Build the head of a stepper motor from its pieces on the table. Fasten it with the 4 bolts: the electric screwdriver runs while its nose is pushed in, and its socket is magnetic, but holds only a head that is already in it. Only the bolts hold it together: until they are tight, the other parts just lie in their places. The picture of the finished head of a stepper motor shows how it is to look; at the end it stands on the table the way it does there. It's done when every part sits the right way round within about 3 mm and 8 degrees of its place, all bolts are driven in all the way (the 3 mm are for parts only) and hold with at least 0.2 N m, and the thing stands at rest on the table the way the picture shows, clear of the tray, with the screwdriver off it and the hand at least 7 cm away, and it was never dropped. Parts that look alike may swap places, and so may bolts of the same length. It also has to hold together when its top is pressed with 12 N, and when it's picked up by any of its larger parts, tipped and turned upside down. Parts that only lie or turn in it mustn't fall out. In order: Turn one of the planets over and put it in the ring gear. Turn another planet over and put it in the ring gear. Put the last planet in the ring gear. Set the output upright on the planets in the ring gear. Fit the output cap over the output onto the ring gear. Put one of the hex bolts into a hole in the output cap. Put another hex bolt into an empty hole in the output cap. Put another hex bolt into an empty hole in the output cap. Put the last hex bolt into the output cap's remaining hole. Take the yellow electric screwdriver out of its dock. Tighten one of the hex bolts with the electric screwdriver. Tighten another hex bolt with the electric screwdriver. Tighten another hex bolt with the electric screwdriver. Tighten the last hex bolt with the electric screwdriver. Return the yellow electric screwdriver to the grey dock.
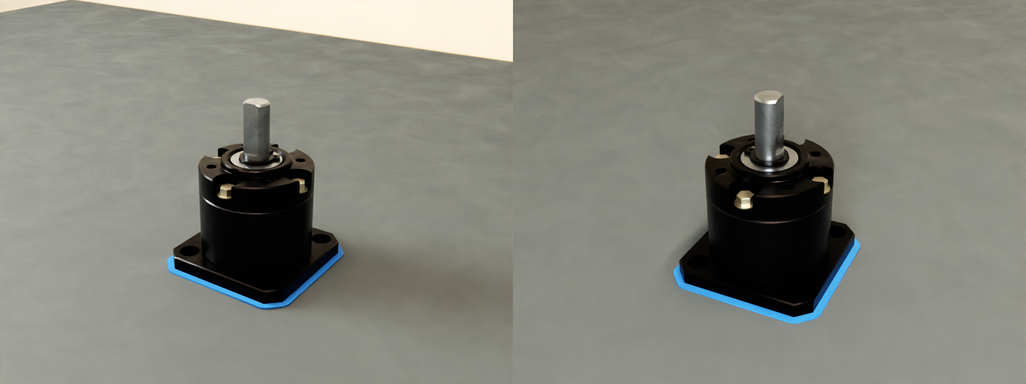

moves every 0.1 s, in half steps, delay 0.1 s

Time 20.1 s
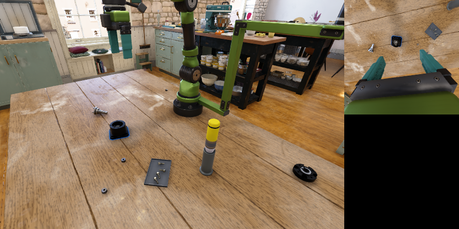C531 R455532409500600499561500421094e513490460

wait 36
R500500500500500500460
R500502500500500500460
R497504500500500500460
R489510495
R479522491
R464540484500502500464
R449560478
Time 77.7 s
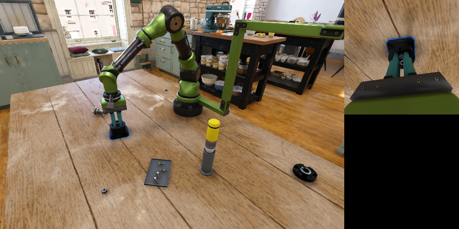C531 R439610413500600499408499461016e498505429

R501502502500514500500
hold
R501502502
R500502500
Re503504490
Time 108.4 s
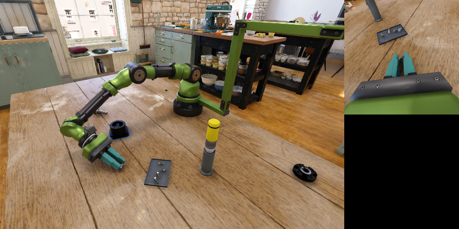C531 R455616361581547466462499408023e463552422

hold
hold
R500500500501500502500
R500500497504500509500
R500500497508500519500
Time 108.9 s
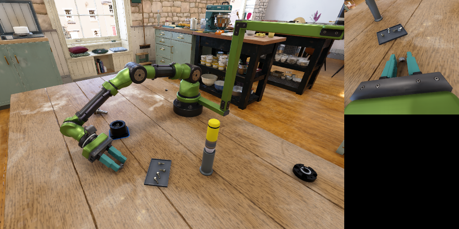C531 R455617361580549466462499408030e463552422

R502500499513500532500
R503500500520500545500
R503498500523500552500
R500500500524500557500e585424468
R499502498525500558500
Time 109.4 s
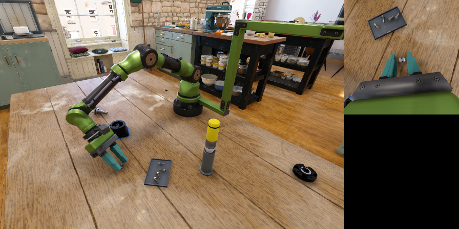C531 R456616361559576475461500408030e475534417

R499504498525500558500
R498506501525500558500
R498506501525500558500
R497506500523500555500
R497506500522500551500
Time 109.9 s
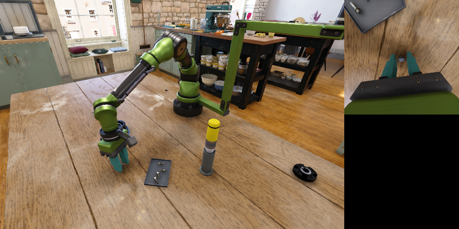C531 R456618361503600498461499408030e500522409

R500506500517500540500
R500506500512498526500
R498504501506500515500
R500502500502500506500
hold
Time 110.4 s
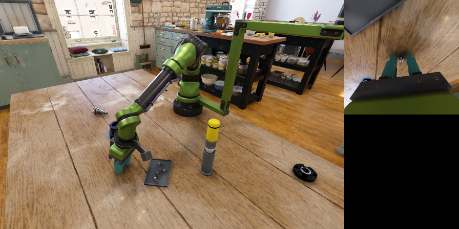C531 R455619361476597509461499408030e517525403

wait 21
R500500500500500500496
hold
hold
hold
hold
R500500500500500500496
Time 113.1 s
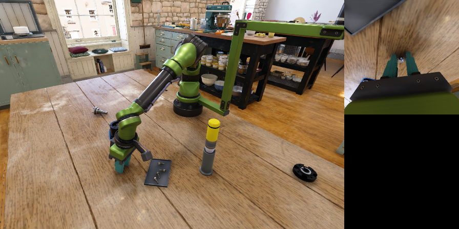C531 R455619361476597509462499408026e517525403

hold
R500500500500500500496
hold
R500500500500500500496
hold
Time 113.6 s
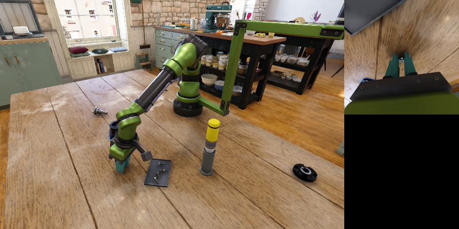C531 R455619361476597509462499408018e517525403

R500500500500500500496
hold
R500500500500500500496
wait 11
R500500500499500498500
R500498500497500492500
R500498500494500485505
R500498500489500471500
R503496500483500460500
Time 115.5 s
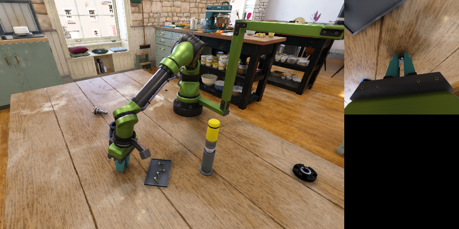C531 R455619361482598506461499408016e514524405

R501494502480500452500
R503496500477500448500
R500498500476500446500
R499498498477500445500
R500500500478500449500
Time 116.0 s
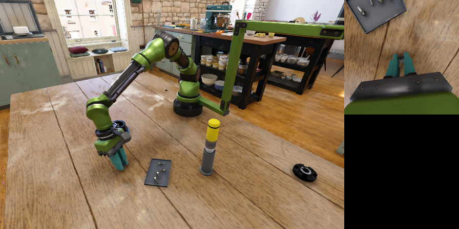C531 R456618361526596488461499408016e491524412

R500500500480500455500
R500500500484500465500
R500500500490500475500
R500500500496500488500
R501502502499500496500
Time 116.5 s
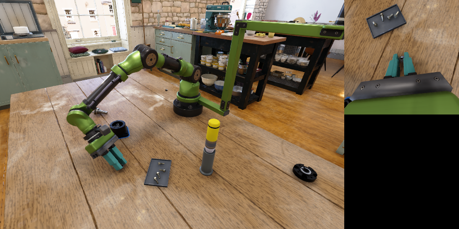C531 R456618361560576474461499408016e474535417

hold
hold
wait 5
R500500500500500500515
R500500500500500500514
hold
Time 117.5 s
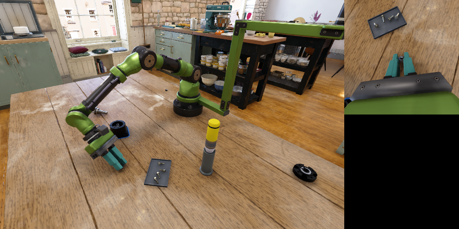C531 R456618361561575474461499408016e473536418

hold
hold
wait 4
R498494501501500504500
R496490501503500508500
R494486502508500519500
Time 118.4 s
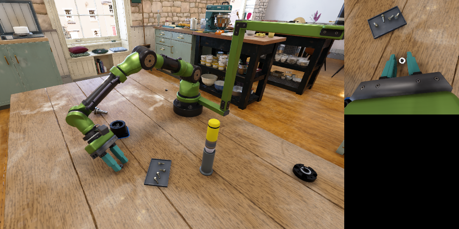C531 R456617361560575474461499408030e474535418

R489486505513500532500
R486488508519500543500
R481490511523500552500
R481490511523500555500
R481490511520500552500
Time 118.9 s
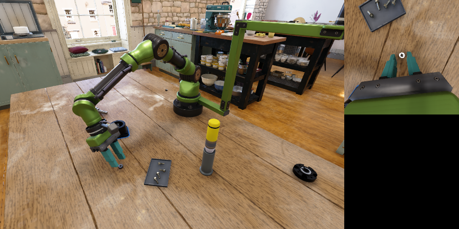C531 R452614363532594486461499408030e487524415

R486492508517500540500
R491494504512500526500
R495496504507500513500e526500488
R498498501504500505500
hold
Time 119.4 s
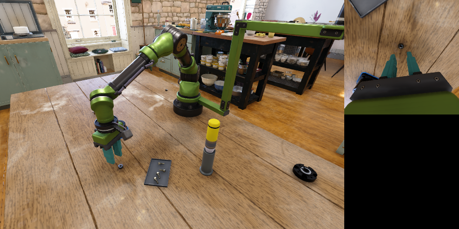C531 R449612365500600499461499408030e501519411

R500500500
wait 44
R500500500500500500503
hold
R503502498499506498500
R510504493496514495495
R517506490496526491500
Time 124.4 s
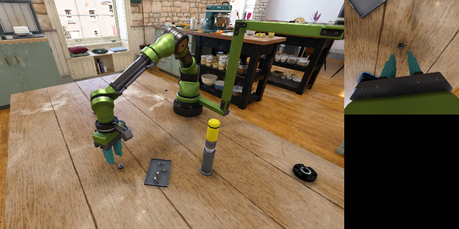C531 R449612365500600499460499408033e502520411

R524508485492538486500
R526510481489540485505
R523514481491536487500
R517518485491526491500
R508520494495514496500
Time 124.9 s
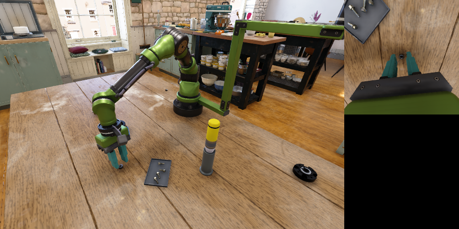C531 R455614360510599490433499426028e501520410

R503518498499506498500
R502512499499502498500
R500506500
R498504501
hold
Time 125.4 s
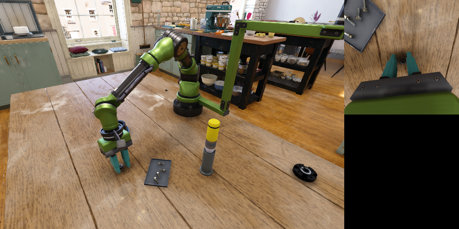C531 R456618359512598487428499431028e501522409

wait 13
R500500500500500500472
hold
hold
hold
hold
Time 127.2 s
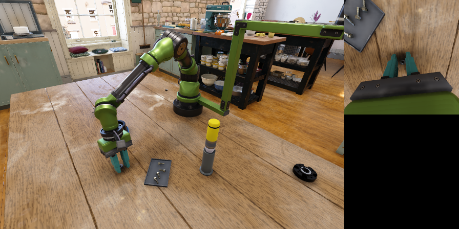C531 R456619360512598487428499431017e501522409

hold
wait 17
R500498500
R500492500
R501486502500502500500
R503474510500506500500
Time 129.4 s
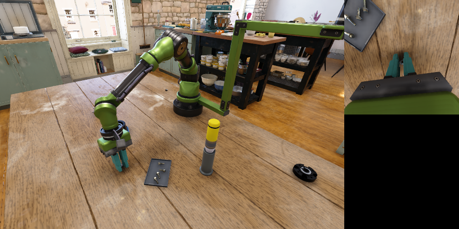C531 R456618360511598487428499431016e501521409

R503462525501512502500
R504456544503524500500
R509456560503534500500
R510456575504544502500
R509456585506552501500
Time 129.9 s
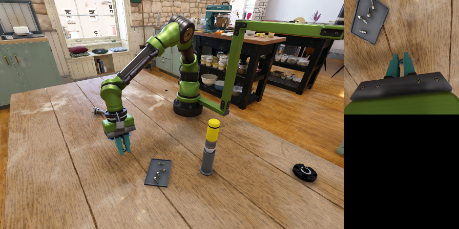C531 R458607371507599485414499448016e507511416

R512460588506556501500
R512464585507558503500
R507470579507562500500
R503476572507564500500e522474541
R494482564507564500500e506478543
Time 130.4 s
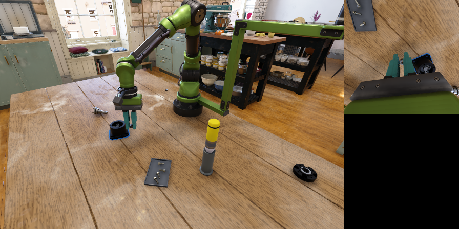C531 R460597394499599488400499502016e517499431

R487486557506564498500e497484537
R479490550508566497500e491492519
R470496541508566497500
R462506533505564496500
R453514527505564496500
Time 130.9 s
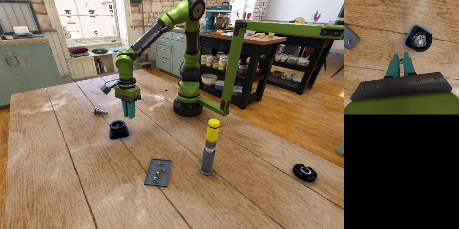C531 R455594408497600495420500560016e517495438

R446520521505562496500e477536440
R446524517503556498500
R454528511502546499500
R466530507502532499500
R481524504500518500500
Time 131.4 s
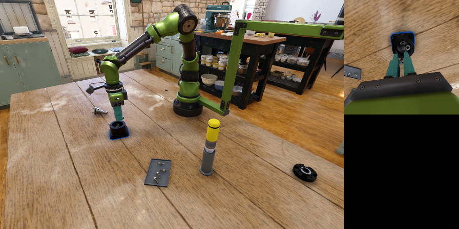C531 R442600412499600500458500591016e510505423

R490516503500508500500
R496508501
R499504498
hold
hold
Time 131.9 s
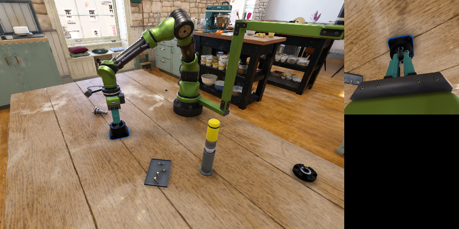C531 R439604413499600500466500594016e507508420

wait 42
R501502502500502500500
R501504502
R500506500500502500500
R500508500500504500500
R500510500
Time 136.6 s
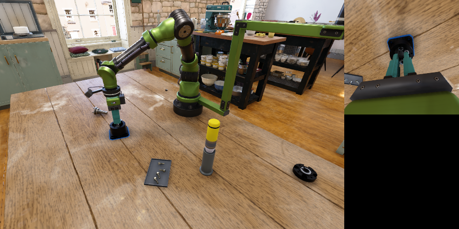C531 R439605413499600500467500594016e506508420

R500512500
R500510500
R500510500
R500508500
R501506502
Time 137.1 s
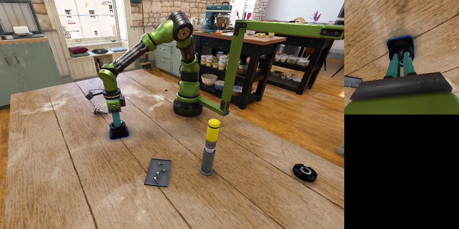C531 R439608413499600500468500595016e506510419

R501506502
R501504502500498500500
R501502502500486500500
R501502502500474500500
R500502503500480500500
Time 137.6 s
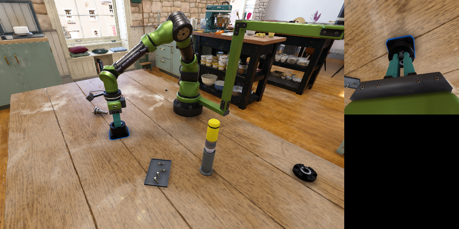C531 R439609413499600500464500593016e505510419

hold
R501500502500512500500
R501500502500528500500
R503500500502536499500
R503500500502536499500
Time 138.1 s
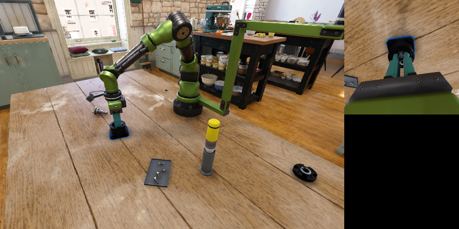C531 R439609413499600499465500594016e505510419

R504500499499524498500
R503502500
R503502500500490497500
R501502502502472499500
R501502502500466500500
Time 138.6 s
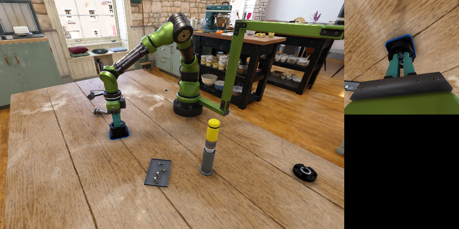C531 R439609413499600499480501598016e506511417

R500500503500466500500
R500500503500478500500
hold
R500502503500510500500
R500502503500526500500
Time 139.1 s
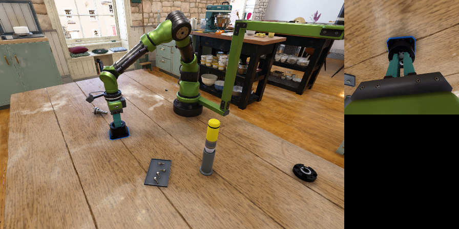C531 R439609413499600499457500590015e504509419

R501502502501536502500
R501502502503536500500
R501502502502524499500
hold
R503502500500490500500
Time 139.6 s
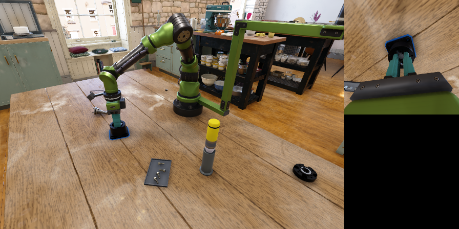C531 R439609413499600500479500598016e506511417

R503502500500474500500
R501502502500470500500
R501502502500476500500
R501502502500486500500
hold
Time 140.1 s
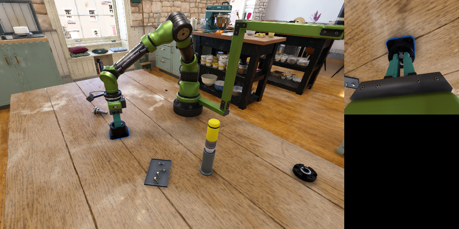C531 R439609413499600499464500593016e505510419

R500502500502508499500
R500502500502516499500
R500504500500512500500
hold
R500506500
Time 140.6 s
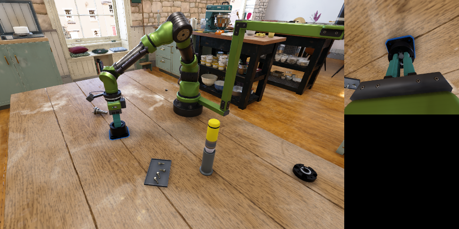C531 R439610413499600500467500595016e505510418

hold
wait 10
R500504500498492501500
R501502502498474501500
R501500502500468500500
hold
